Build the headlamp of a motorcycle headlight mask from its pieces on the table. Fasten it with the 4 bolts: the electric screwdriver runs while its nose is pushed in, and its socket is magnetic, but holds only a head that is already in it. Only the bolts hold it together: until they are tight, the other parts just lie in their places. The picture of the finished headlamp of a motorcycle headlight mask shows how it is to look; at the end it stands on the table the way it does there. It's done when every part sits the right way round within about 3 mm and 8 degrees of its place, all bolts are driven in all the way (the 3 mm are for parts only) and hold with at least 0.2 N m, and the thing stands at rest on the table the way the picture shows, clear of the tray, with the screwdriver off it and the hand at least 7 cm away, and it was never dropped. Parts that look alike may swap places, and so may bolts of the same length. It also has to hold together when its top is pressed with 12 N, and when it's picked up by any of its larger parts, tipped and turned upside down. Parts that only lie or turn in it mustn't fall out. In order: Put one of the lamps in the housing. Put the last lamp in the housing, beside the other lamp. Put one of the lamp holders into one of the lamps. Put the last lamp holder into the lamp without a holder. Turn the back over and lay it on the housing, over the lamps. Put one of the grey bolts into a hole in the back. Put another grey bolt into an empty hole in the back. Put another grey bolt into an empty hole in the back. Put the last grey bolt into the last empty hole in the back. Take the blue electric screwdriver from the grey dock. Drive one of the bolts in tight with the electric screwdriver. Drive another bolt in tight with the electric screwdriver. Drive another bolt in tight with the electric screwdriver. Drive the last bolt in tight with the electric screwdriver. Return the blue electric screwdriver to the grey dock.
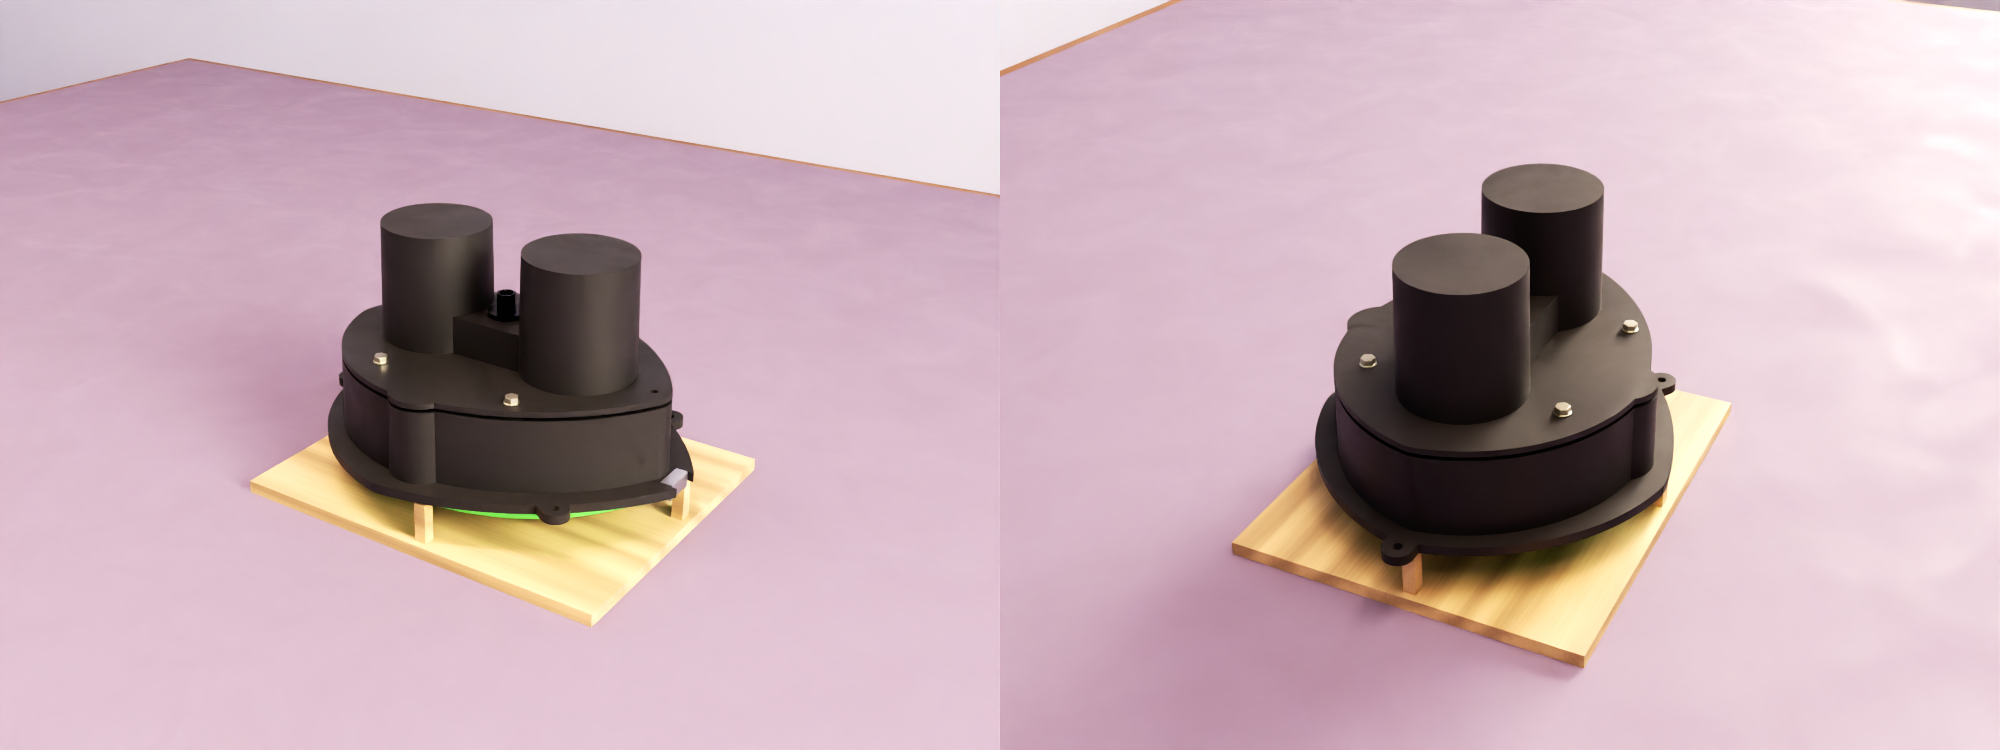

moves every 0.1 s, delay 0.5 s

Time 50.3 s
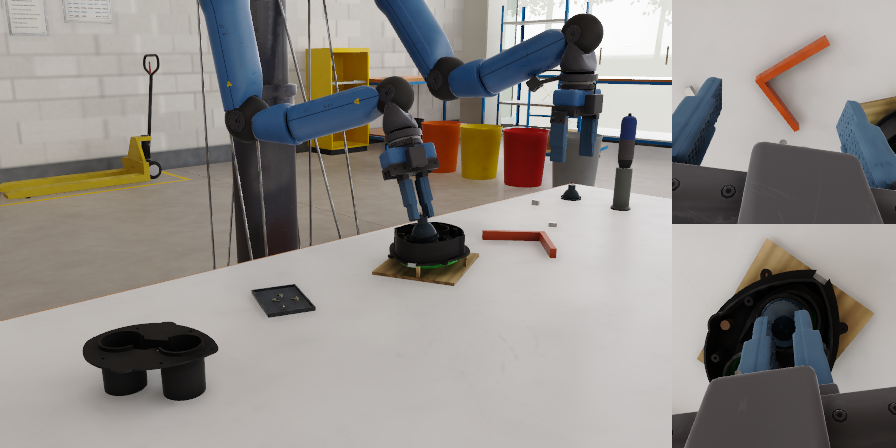C515 R541576534521591465406509468018e457534586 L619554564499600501423500436094e566516619

R500500500499500502500
R500500500499500503500
R500500500499500504500
R500501500498500505500
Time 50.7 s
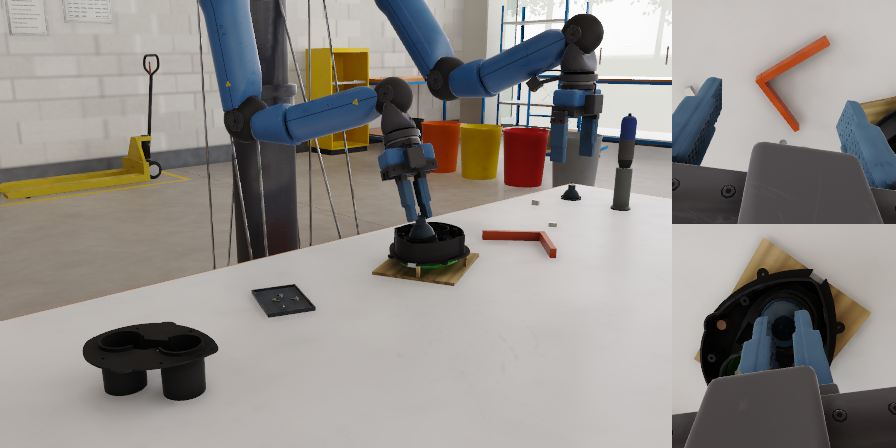C515 R540576534520591465406509468018e456534586 L619554564499600501423500436094e566516619

R500501500498500505500
R500501500499500504500
R500501500499500504500
R500501500499500504500
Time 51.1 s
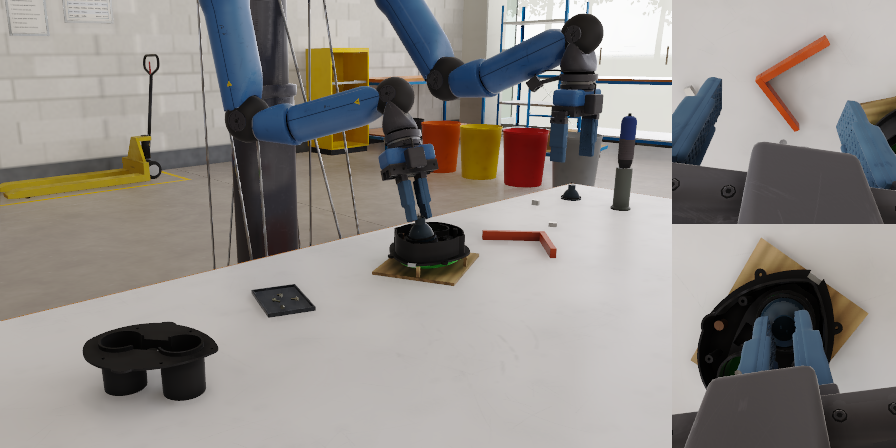C515 R540576533518592464405506468018e457534586 L619554564499600501423500436094e566516619

R500502500499500503500
R500502500
R500502500
R500502500
